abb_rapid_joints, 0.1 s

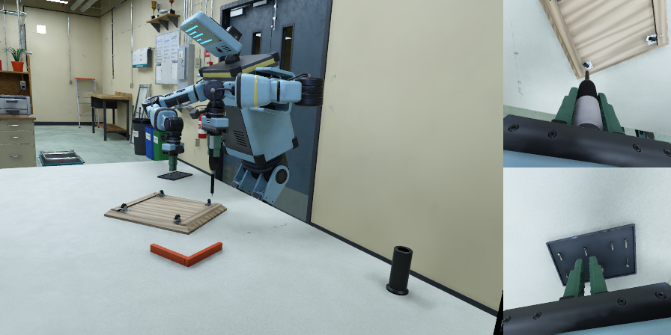R joints 89 33 -101 123 -119 82 153, 326 -103 40, 0 0 -100, -86 -51 -1, 10. L joints 118 82 -98 121 90 -88 39, 383 407 207, -1 0 -100, 0 -100 0, 31. Torso joints 448. Base. Camera 966 1506 419, -55 -81 -20, -83 55 6
T_ROB_R: MoveAbsJ [88.8,32.7,-100.6,122.9,-119.0,82.0,153.5], vmax, fine, tool0;
T_ROB_R: g_MoveTo 9.5;
T_ROB_L: MoveAbsJ [117.7,81.8,-98.3,120.9,89.7,-87.6,38.9], vmax, fine, tool0;
T_ROB_L: g_MoveTo 31.3;
Set_torso [448.3];
Set_base [0.0,0.0,0.0];

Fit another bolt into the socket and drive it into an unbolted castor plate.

T_ROB_R: MoveAbsJ [88.4,32.9,-101.1,122.3,-119.6,81.2,151.5], vmax, fine, tool0;
T_ROB_R: g_MoveTo 9.8;
T_ROB_L: MoveAbsJ [116.9,81.9,-98.6,120.8,88.9,-86.8,38.9], vmax, fine, tool0;
T_ROB_L: g_MoveTo 0.3;
Set_base [-0.1,0.0,0.0];
